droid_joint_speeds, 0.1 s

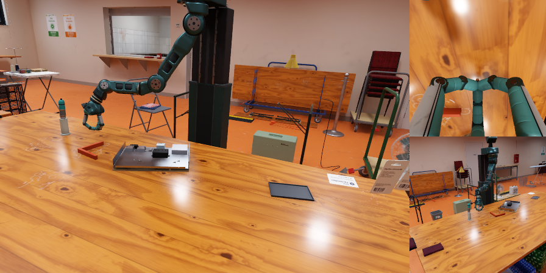R joints 59 26 65 19 -56 149, 369 -420 38, 0 0 -100, -83 56 0, 0, tips 0 -8 136, 7 4 137, -7 4 136. Torso joints 715. Base. Camera 1225 714 494, -83 -45 -34, -49 87 5

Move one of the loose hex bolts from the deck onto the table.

[0.02, 0.09, -0.48, 0.12, 0.36, -0.20, 1.00, 0.000, 0.000, 0.000, 0.000, 0.000, 0.000, 0.000, 0.000, 0.000, 0.000, 0.000, 0.000, 0.00]
